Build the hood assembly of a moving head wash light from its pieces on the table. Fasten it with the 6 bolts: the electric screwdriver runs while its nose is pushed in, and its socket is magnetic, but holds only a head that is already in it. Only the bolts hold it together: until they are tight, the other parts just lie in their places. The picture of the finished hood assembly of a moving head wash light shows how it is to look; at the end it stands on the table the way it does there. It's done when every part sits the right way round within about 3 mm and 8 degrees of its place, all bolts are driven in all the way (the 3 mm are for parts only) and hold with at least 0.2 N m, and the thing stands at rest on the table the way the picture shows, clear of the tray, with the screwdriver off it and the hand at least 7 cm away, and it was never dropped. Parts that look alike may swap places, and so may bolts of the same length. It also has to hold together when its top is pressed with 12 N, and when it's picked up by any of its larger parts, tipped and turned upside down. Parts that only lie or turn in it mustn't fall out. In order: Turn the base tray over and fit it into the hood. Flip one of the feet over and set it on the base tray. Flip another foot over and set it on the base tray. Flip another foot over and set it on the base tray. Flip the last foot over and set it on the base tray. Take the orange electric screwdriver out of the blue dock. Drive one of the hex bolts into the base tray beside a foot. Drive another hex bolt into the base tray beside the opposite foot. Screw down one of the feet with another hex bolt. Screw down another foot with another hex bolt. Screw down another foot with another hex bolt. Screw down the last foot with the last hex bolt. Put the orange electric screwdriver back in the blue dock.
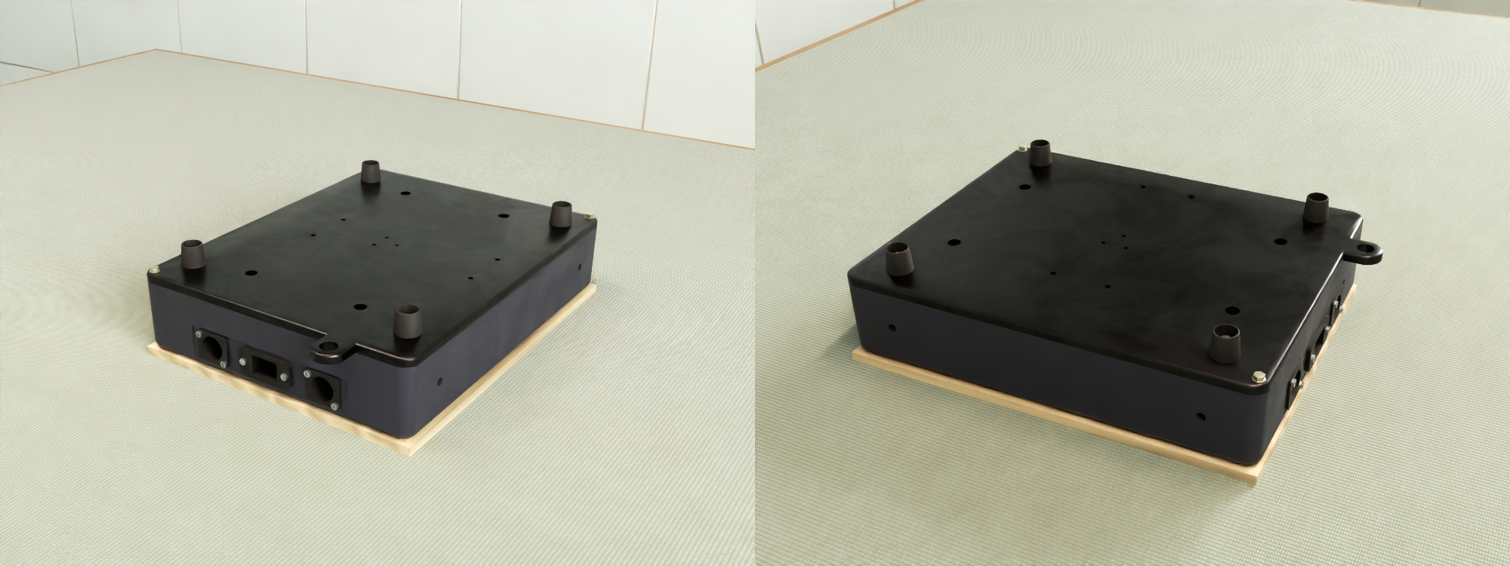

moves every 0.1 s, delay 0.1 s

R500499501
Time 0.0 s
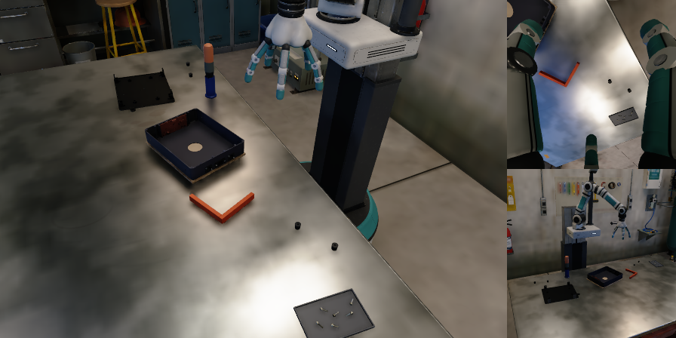C539 R522601465499600500542501409158t500410647i585472647m553573647r447573647l415472647e561489546

hold
hold
R501499502
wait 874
B500497500
B500491500
B500484500
B499476500
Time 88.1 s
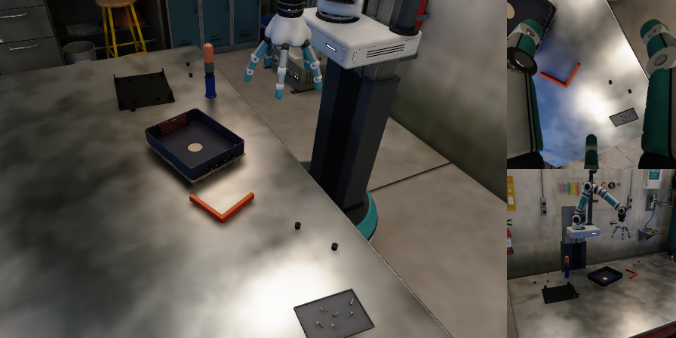C539 R521601467499600500542501409158t500410647i585472647m553573647r447573647l415472647e560489547

B499468500
B499461499
B499456499
B498450499
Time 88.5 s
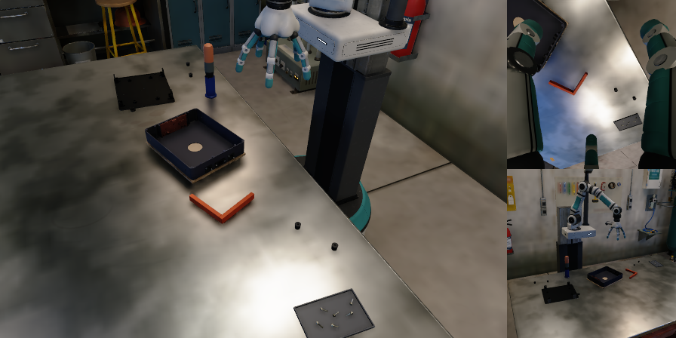C539 R514601483499600500542501409158t500410647i585472647m553573647r447573647l415472647e554489564

B498444500
B499439500
B499436499
B498432499
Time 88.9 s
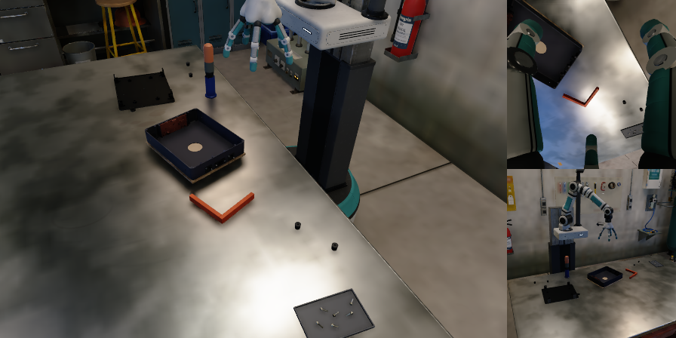C539 R504601507499600500541501409158t500410647i585472647m553573647r447573647l415472647e544489587

B498429499
B498427500
B498427499
B498427499
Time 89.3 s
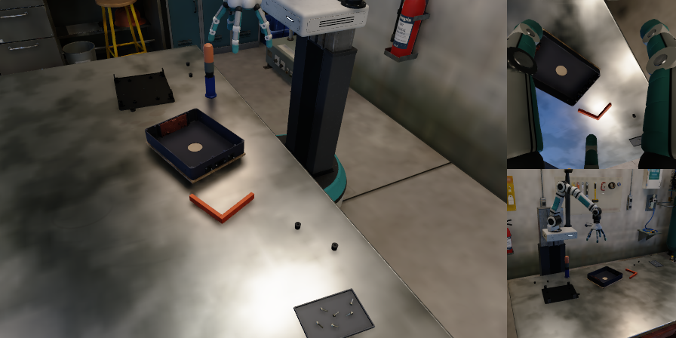C539 R493601531499600500541500409158t500410647i585472647m553573647r447573647l415472647e535489608

B498427499
B498428500
B498430500
B498434499
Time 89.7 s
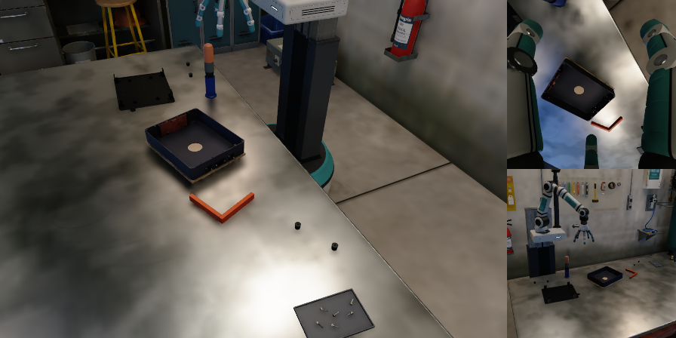C539 R480601563499600500541500409158t500410647i585472647m553573647r447573647l415472647e520489643

B498437499
B499442499
B499446500
B499452500
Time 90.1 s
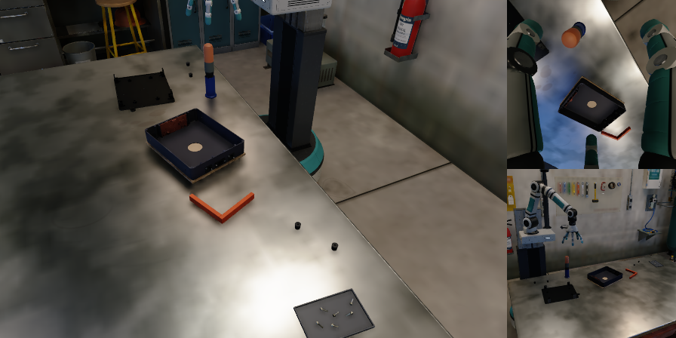C539 R471601584499600500541500409158t500410647i585472647m553573647r447573647l415472647e512489661

B499458500
B499465499
B499472499
B499480500
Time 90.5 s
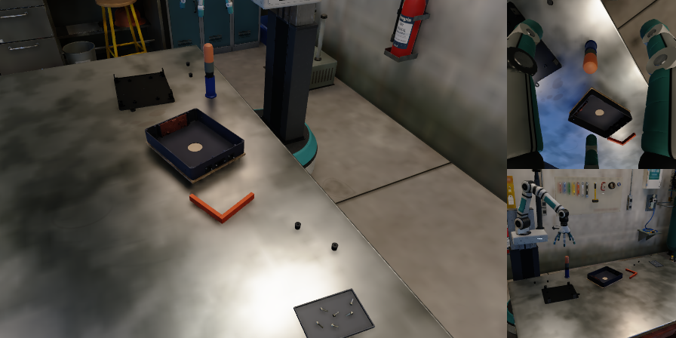C539 R464601600499600500541500409158t500410647i585472647m553573647r447573647l415472647e505489679

B500487500
hold
hold
hold
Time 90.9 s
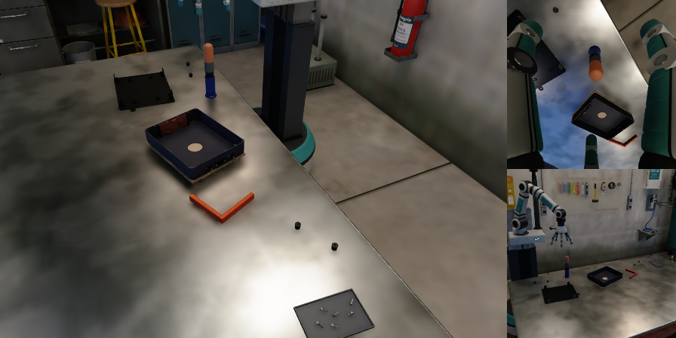C539 R462601604499600500541500409158t500410647i585472647m553573647r447573647l415472647e503489684

hold
hold
hold
hold
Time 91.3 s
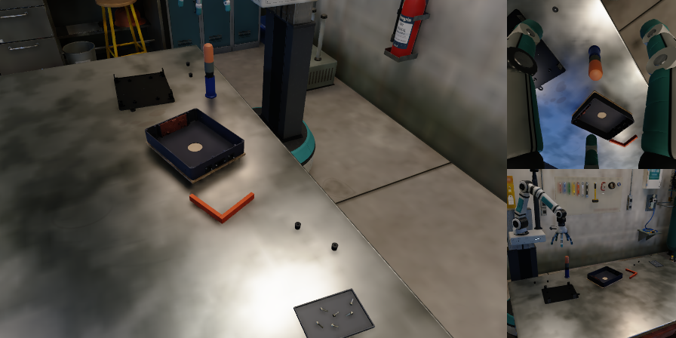C539 R462601604499600500541501409158t500410647i585472647m553573647r447573647l415472647e503489684

hold
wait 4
R497501502500499500500t500503500i497501500m498498500r502498500l503501500
R489506503500495500500t500506500i494502500m496495500r504495500l506502500
R480511504500491500500t500509500i492503500m495493500r505493500l508503500
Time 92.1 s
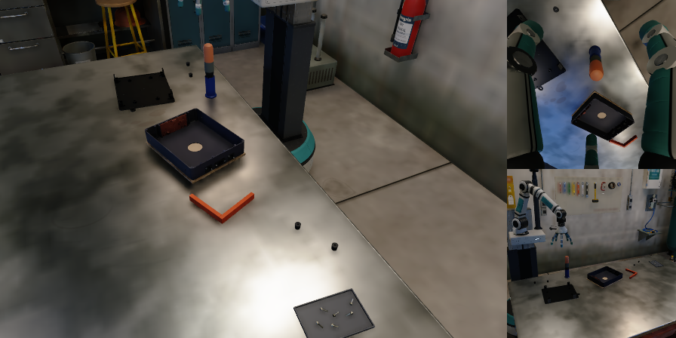C539 R461602605499600500544501410156t500414647i582473647m551570647r449570647l418473647e502489683

R475514505500489500500t500510500i491503500m494492500r506492500l509503500
R471517506499487500500t500509500i491503500m494492500r506492500l509503500
R465521507499484500500t500507500i490503500m494492500r506492500l510503500
R460525508500482501500t500505500i490503500m494491500r506491500l510503500
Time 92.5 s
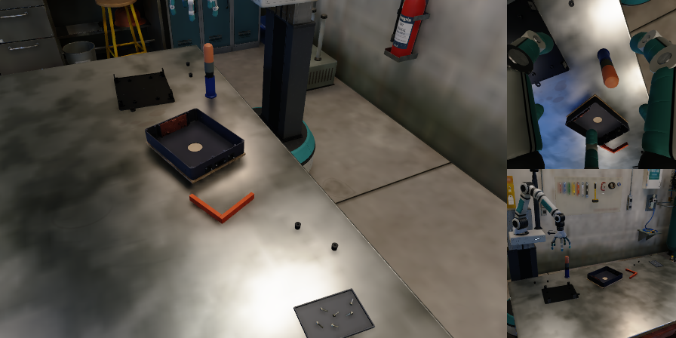C539 R450609606500600500558500418134t500425647i572477647m544561647r456561647l428477647e497491680

R457527509500481501500t500505500i490503500m494491500r506491500l510503500
R457527509500481501500t500506500i490503500m494491500r506491500l510503500
R457526508500481501500t500507500i490504500m494491500r506491500l510503500
R457526507500480501500t500508500i489504500m493491500r507491500l511504500
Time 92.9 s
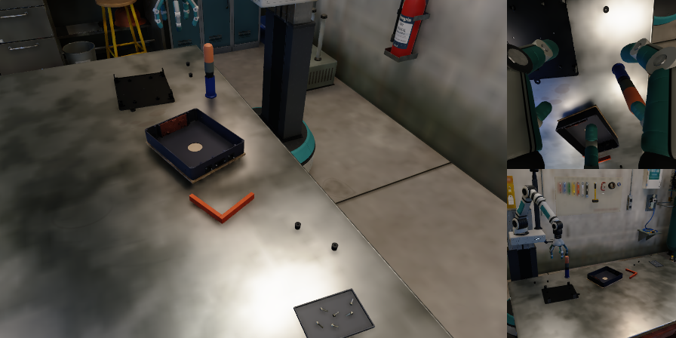C539 R429622609500600501580501441109t500433647i558481647m536549647r464549647l442481647e483499672

R456526507499480500500t500509500i489504500m493491500r507491500l511504500
R456526508499481500500t500509500i489503500m493491500r507491500l511504500
R456525510499481501500t500508500i489503500m493491500r507491500l511503500
R456525510500480501500t500508500i489503500m493491500r507491500l511503500
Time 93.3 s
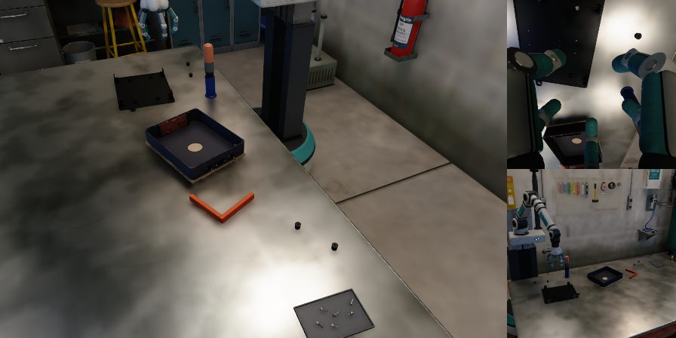C539 R410633612500600500594500466084t500444647i545485647m528538647r472538647l455485647e470509668

R456526509500480501500t500509500i489504500m493490500r507490500l511504500
R457528508500481501500t500511500i489504500m493490500r507490500l511504500
R456527508499481501500t500511499i494502499m497495499r503495499l506502499
R455526507499481501500t500511499i494502499m497495499r503495499l506502499
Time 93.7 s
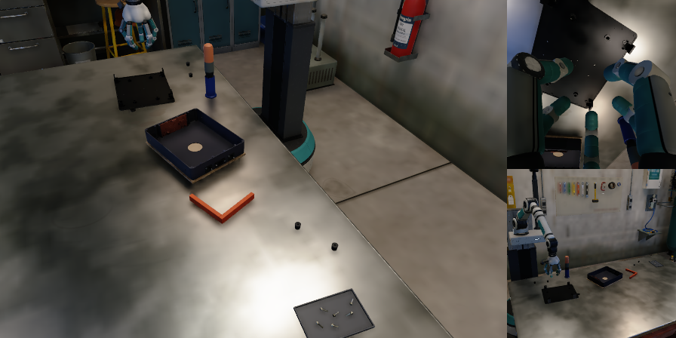C539 R391645615500600501600500495058t500457647i533489647m520527647r480527647l467489647e457523665

R456526506499481501500t500511500i496501500m498497500r502497500l504501500
R460525505500482501500t500506500i499500500m499499500r501499500l501500500
R466520505500484501500t500506498i488504496m492490496r508490496l512504496
R472516505499487501500t500514494i477507489m486481489r514481489l523507489
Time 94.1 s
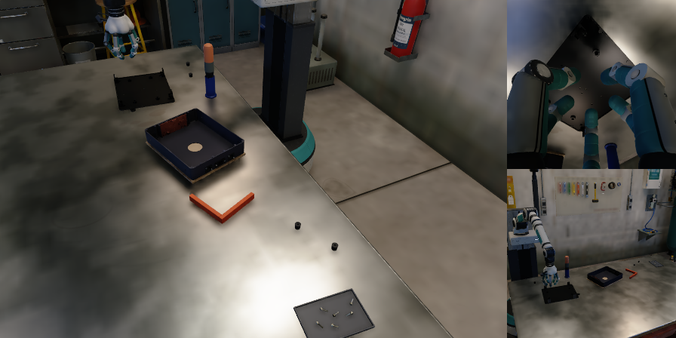C539 R375655617500600501598500518047t500466646i530490647m518525647r482525647l470490647e449536665

R476514505499490501500t500518492i474509486m484478486r516478486l526509486
R482511504500492501500t500512495i486505492m491488492r509488492l514505492
R491505502t500491506i518495509m511515509r489515509l482494509
R498500501t500487507i521495510l479495510
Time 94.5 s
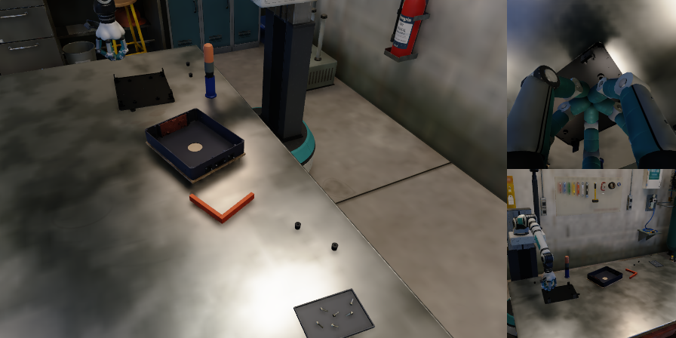C539 R366661618500600501595500532014t500480642i511495639m508510640r492511640l489495639e443550665

Rt500490505
hold
hold
hold
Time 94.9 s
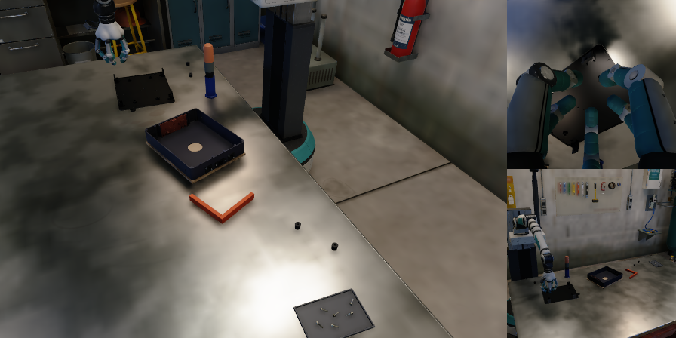C539 R366661618499600501595500532043t500470647i528491646m517524647r483524647l472491646e443550665

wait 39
R500503501
R498509502
R495517502499499500500
R492525502
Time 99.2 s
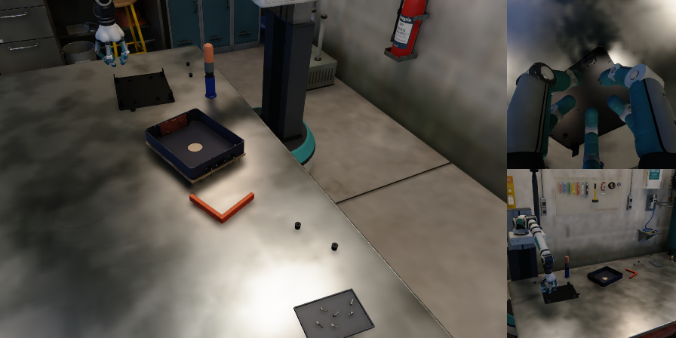C539 R365664618499600501595501532043t500470647i528491646m518524647r483524647l472491646e442551665

R492528501
R495526501
R498521501
R500518502
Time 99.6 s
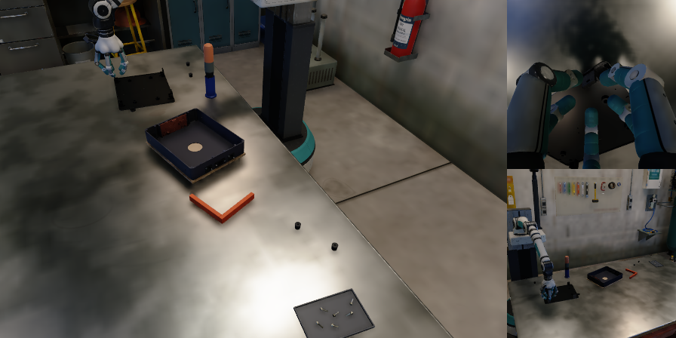C539 R362675618500600500594500533043t500470647i528491646m518524647r483524647l472491646e440563665

R501516502
R501513502
R501508502
R500502501
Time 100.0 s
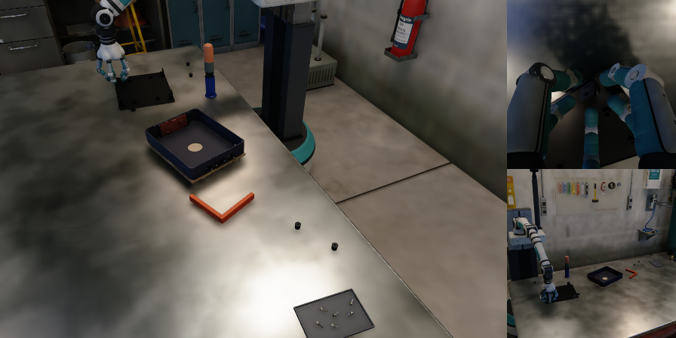C539 R362682619499600500594501533043t500470647i528491646m518524647r483524647l472491646e439570665

hold
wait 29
Rt500502500i499501500m498498500r502498500l501500500
Rt500505500i496501500m497496500r503496500l504501500
Rt500505500m497496500r503496500
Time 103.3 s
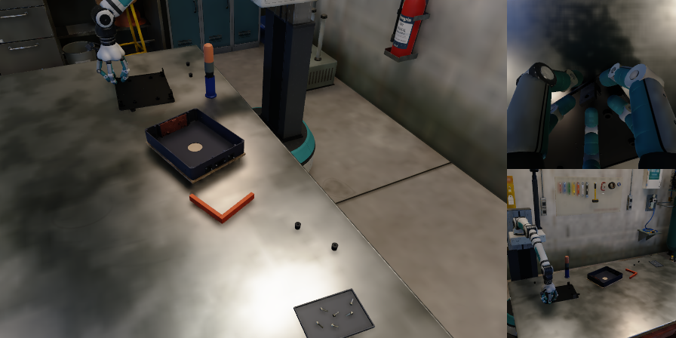C539 R362682619499600500594501533041t500471647i528491646m517523647r483523647l472491646e439571665

Rt500505500i496501500m497495500r503495500l504501500
Rt500505500i496502500m497495500r503495500l504501500
Rt500505500i496502500m497495500r503495500l504502500
Rt500505500i496501500m496495499r504495499l504502500
